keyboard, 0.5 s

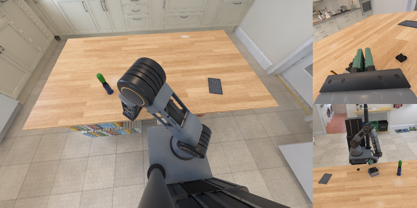R -36 541 384, 54 5 84, 84 6 -54, 7. Base. Camera 654, 0 88 47, 100 0 0

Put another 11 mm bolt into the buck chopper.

> a21 f20 s6 k1 q7 l4 x7
